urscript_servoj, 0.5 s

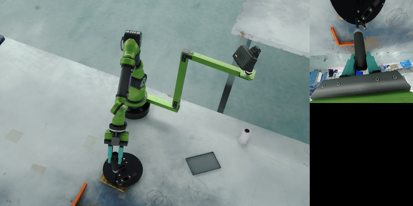R joints 7 8 20 113 -4 28 -14, 463 109 967, 55 19 -81, -29 96 3, 31. Camera 1297 494 2383, -64 -19 -75, -37 92 9
servoj([0.1257, 0.1429, 0.3507, 1.9745, -0.0691, 0.4833, -0.2464])
rq_move(171)

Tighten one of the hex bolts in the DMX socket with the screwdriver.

servoj([0.3813, 0.2253, 0.3787, 1.9187, 0.4662, 0.6628, -0.8687])
rq_move(254)
